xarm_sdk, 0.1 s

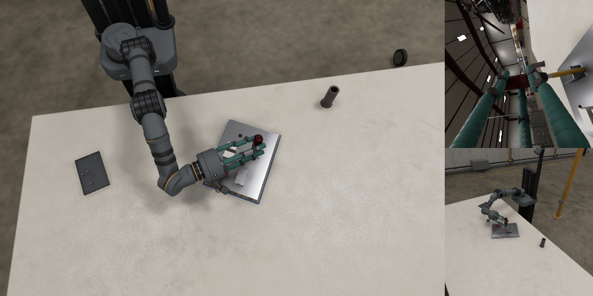R 582 441 161, -26 97 1, 48 14 -86, 45. Base. Camera 935 288 1002, -40 4 -92, 14 99 -2
arm.set_servo_cartesian([582.1, 441.0, 160.9, -89.1, -30.2, 14.6])
arm.set_gripper_position(300)
base.move(0.0, 0.0, 0.0)

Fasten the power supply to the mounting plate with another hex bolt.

arm.set_servo_cartesian([582.0, 441.2, 158.0, -89.7, -30.3, 15.0])
arm.set_gripper_position(199)
base.move(0.0, 0.1, 0.0)
